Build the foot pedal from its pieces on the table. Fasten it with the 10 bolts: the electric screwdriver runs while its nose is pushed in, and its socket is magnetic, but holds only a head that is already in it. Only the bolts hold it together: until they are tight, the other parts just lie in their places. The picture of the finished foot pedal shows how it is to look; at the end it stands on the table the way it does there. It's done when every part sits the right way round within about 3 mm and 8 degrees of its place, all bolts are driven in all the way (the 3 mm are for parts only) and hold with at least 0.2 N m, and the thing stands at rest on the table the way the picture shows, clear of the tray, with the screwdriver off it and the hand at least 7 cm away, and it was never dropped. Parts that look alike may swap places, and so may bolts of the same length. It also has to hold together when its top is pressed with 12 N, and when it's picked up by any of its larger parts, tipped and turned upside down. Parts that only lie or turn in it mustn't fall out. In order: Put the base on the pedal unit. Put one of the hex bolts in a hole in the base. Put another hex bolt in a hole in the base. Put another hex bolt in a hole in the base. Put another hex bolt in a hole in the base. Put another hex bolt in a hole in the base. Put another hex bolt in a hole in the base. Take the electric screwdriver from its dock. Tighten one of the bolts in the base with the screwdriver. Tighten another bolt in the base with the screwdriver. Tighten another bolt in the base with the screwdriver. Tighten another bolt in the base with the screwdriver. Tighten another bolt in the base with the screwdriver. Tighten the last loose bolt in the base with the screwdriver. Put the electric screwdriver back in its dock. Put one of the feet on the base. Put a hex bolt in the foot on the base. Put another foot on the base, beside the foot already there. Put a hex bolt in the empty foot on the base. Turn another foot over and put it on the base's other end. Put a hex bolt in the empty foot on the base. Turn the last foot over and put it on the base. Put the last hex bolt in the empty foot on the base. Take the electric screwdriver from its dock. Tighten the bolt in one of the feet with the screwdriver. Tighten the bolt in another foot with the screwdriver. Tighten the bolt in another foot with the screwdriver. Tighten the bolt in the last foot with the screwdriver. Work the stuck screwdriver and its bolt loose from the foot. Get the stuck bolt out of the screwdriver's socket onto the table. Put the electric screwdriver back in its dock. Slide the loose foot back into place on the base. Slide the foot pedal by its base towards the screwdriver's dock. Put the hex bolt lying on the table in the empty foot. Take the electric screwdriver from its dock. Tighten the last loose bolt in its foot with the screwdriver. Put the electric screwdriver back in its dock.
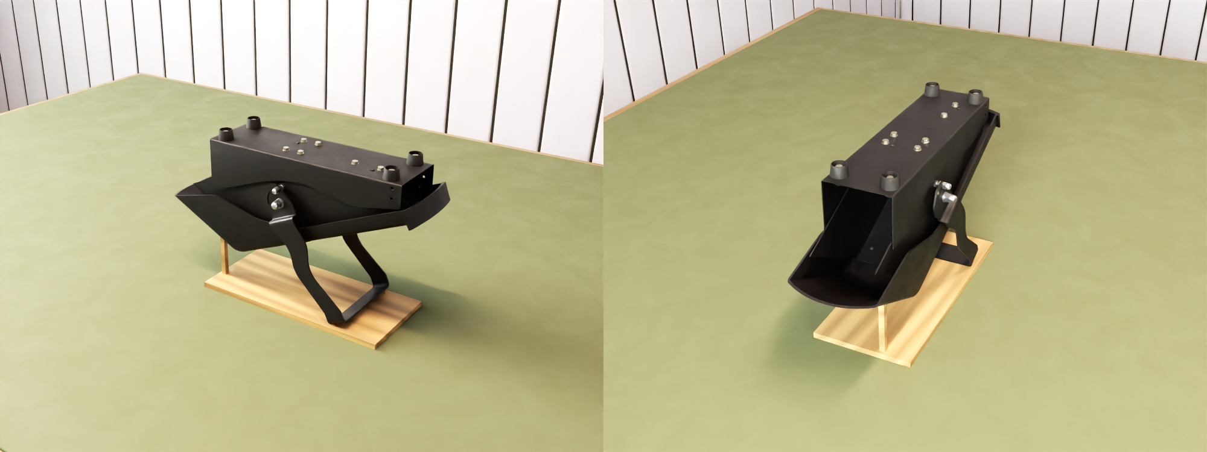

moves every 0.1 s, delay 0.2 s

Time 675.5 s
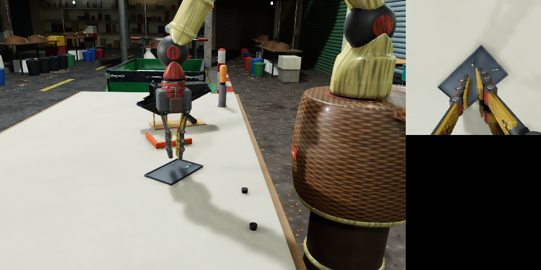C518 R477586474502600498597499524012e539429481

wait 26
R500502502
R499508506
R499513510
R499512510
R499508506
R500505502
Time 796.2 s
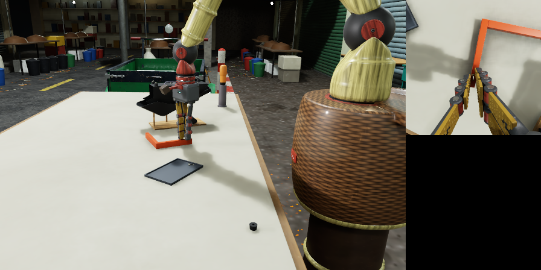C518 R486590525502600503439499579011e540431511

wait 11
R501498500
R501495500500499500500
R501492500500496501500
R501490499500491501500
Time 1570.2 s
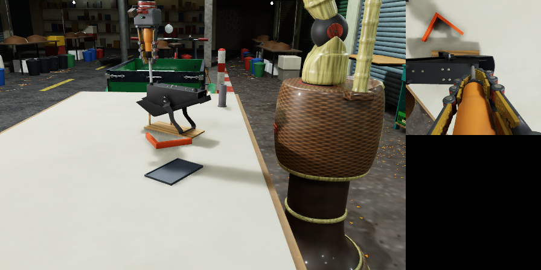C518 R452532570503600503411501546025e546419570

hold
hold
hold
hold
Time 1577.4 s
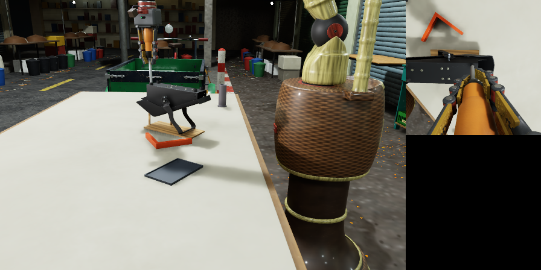C518 R452531570502600503411500546025e546419570

hold
hold
hold
hold
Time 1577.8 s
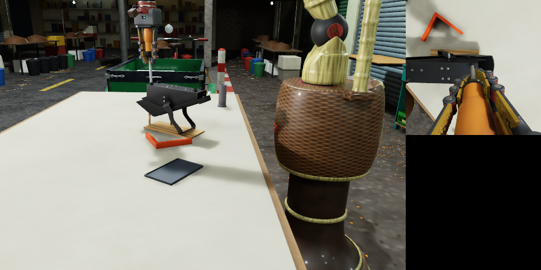C518 R452531570502600504411500546025e546419570

hold
hold
hold
hold
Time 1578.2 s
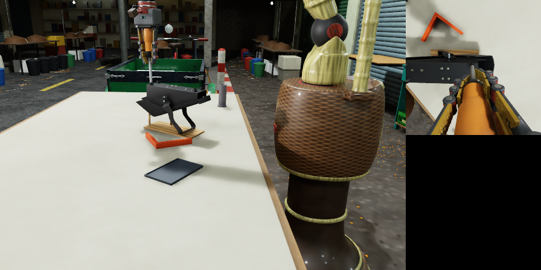C518 R452531570502600503411500546025e546419570

hold
hold
hold
hold
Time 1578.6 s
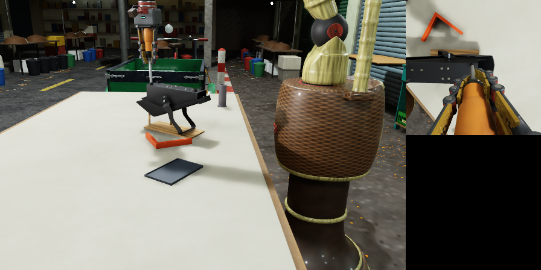C518 R452531570502600504411500546025e546419570

hold
hold
hold
hold
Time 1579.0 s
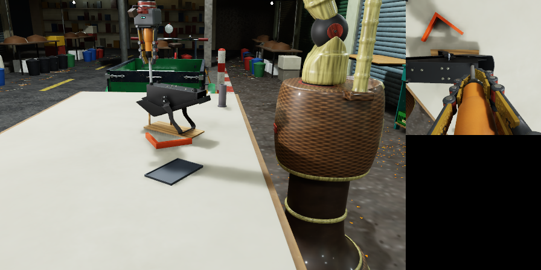C518 R452531570502600503411500546025e546419570

hold
hold
hold
hold
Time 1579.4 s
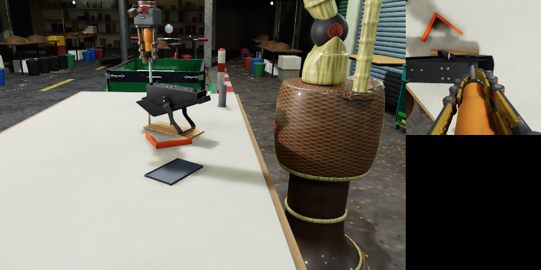C518 R452531570502600504411500546025e546419570

hold
hold
hold
hold
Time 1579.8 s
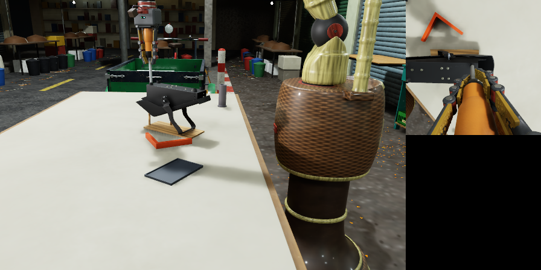C518 R452531570502600504411500546025e546419570

hold
hold
hold
hold
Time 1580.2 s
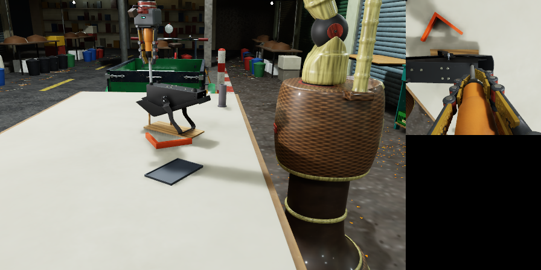C518 R452531570502600504411500546025e546419570

hold
hold
hold
hold
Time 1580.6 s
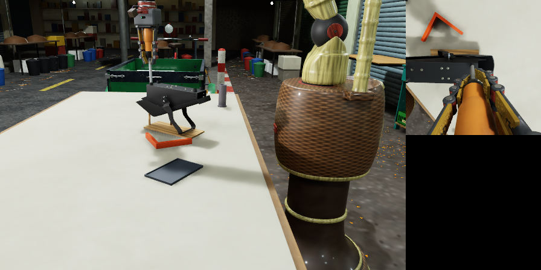C518 R452531570502600504411500546025e546419570

hold
hold
hold
hold
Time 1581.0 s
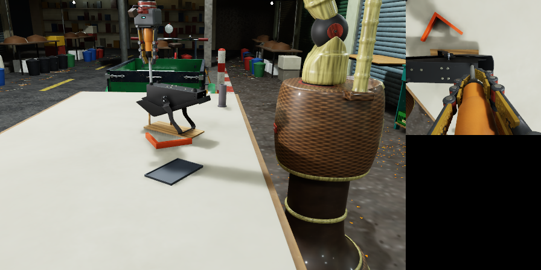C518 R452531570502600504411500546025e546419570

hold
hold
hold
hold
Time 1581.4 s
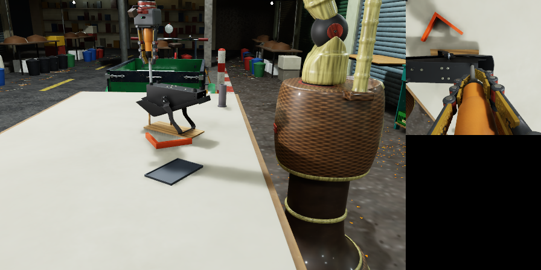C518 R452531570502600504411500546025e546419570

hold
hold
hold
hold
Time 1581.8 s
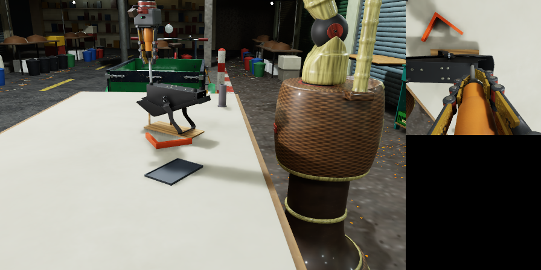C518 R452532571502600504411499546025e546419570

hold
hold
hold
hold
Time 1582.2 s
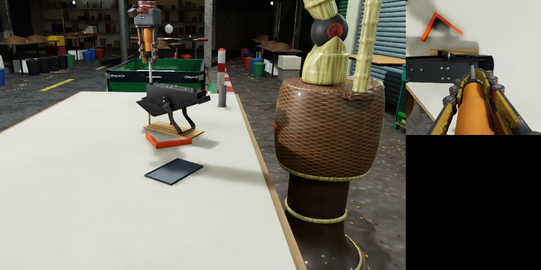C518 R452531570502600504411500546025e546419570

hold
hold
hold
hold
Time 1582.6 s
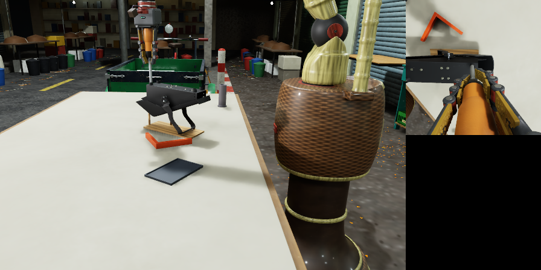C518 R452531570502600504411500546025e546419570

hold
hold
hold
hold
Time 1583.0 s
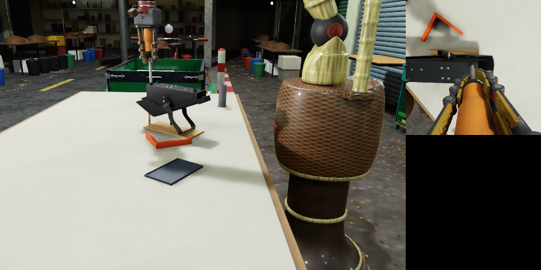C518 R452531570502600504411500546025e546419570

hold
hold
hold
hold
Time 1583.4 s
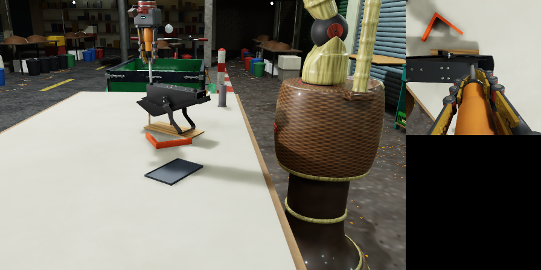C518 R452531570502600504411500546025e546419570

hold
hold
hold
hold
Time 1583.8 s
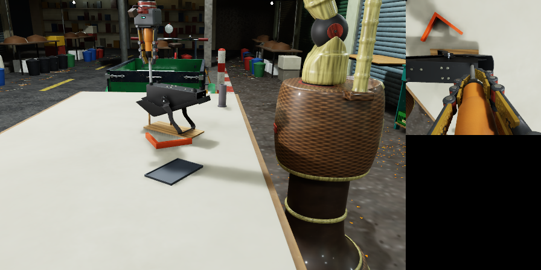C518 R452531570502600504411500546025e546419570

hold
hold
hold
hold
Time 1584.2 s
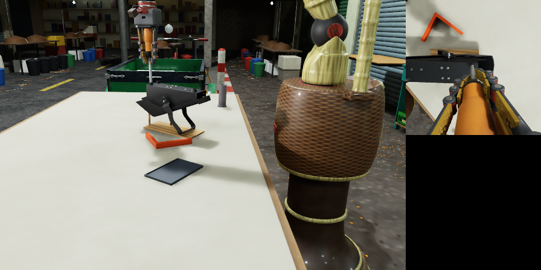C518 R452531570502600504411500546025e546419570

hold
hold
hold
hold
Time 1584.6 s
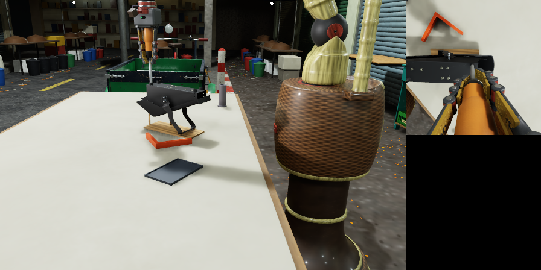C518 R452531570502600504411500546025e546419570

hold
hold
hold
hold
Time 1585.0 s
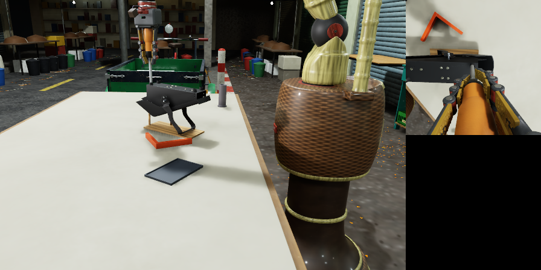C518 R452531570502600504411500546025e546419570

hold
hold
hold
hold
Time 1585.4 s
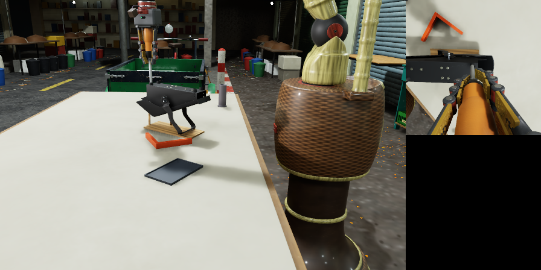C518 R452531570502600504411500546025e546419570

hold
hold
hold
hold
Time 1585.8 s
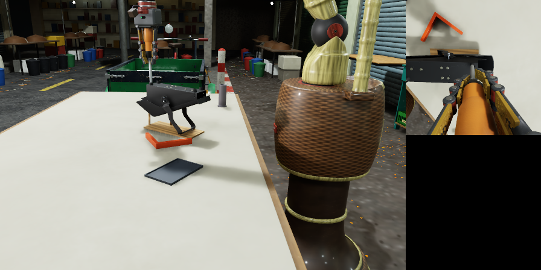C518 R452531570502600504411500546025e546419570

hold
hold
hold
hold
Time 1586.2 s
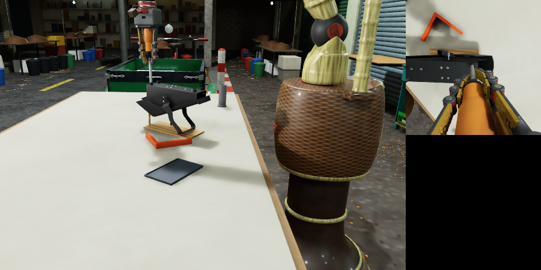C518 R452531570502600504411500546025e546419570

hold
hold
hold
hold
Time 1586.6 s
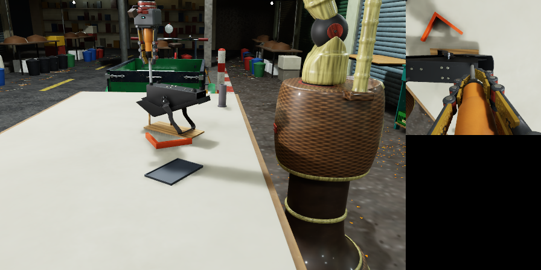C518 R452531570502600504411500546025e546419570

hold
hold
hold
hold
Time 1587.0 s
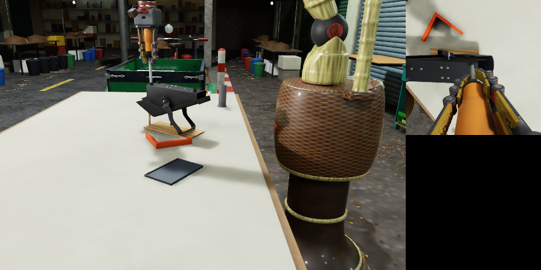C518 R452531570502600504411500546025e546419570

hold
hold
hold
hold
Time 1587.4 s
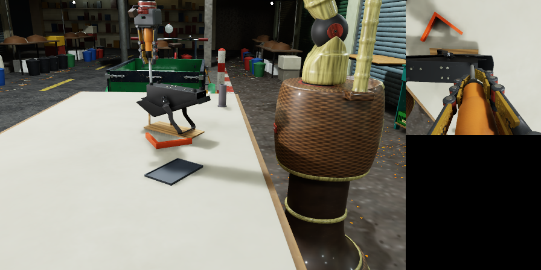C518 R452531570502600504411500546025e546419570

hold
hold
hold
hold
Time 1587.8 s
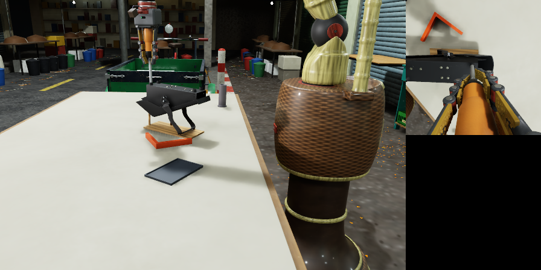C518 R452532571501600504411499546025e547418570

hold
hold
hold
hold
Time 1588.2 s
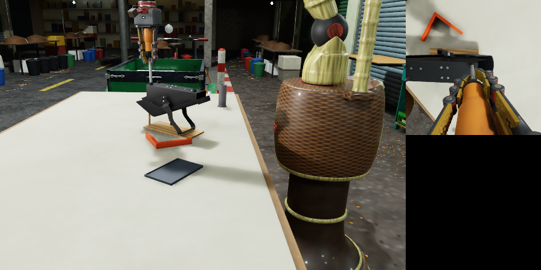C518 R452531570502600504411500546025e546419570

hold
hold
hold
hold
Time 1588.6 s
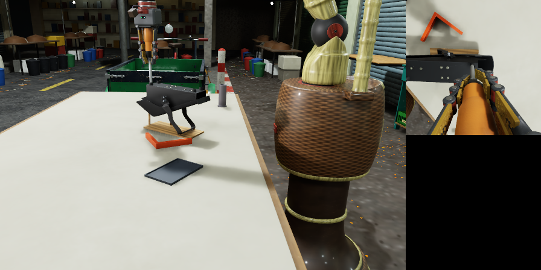C518 R452531570502600504411500546025e546418570

hold
hold
hold
hold
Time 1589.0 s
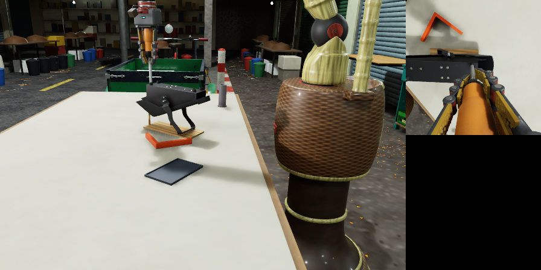C518 R452531570502600504411500546025e546419570

hold
hold
hold
hold
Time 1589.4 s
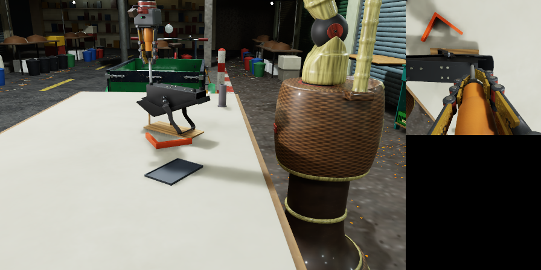C518 R452531570502600504411500546025e546419570

hold
hold
hold
hold
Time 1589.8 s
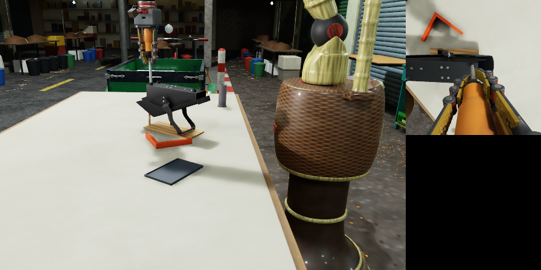C518 R452531570502600504411500546025e546419570

hold
hold
hold
hold
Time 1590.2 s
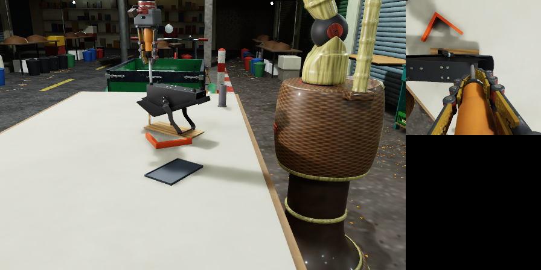C518 R452531570502600504411500546025e546419570

hold
hold
hold
hold
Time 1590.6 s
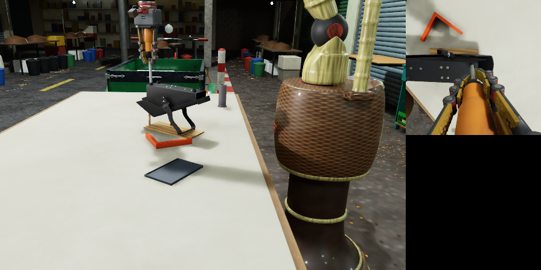C518 R452531570502600504411500546025e546419570

hold
hold
hold
hold
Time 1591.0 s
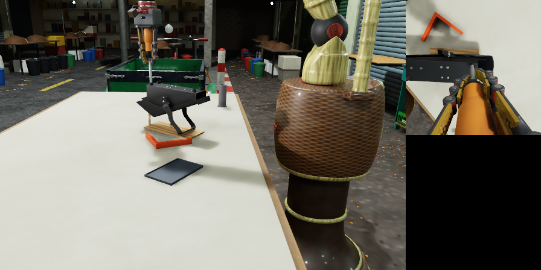C518 R452531570502600504411500546025e546419570

hold
hold
hold
hold
